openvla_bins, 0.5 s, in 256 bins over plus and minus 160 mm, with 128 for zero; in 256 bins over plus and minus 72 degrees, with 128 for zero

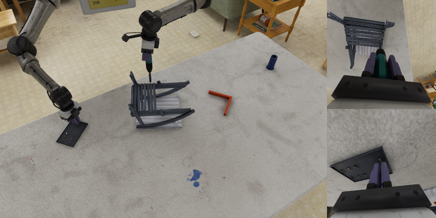R -449 60 1303, 15 69 71, 49 -67 55, 5. L -79 -247 1175, -15 63 76, 0 -77 64, 30. Base. Camera 1064, -2 -64 -77

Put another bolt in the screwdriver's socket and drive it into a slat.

129 135 137 128 127 126 20 128 129 136 128 128 128 1 128 128 128
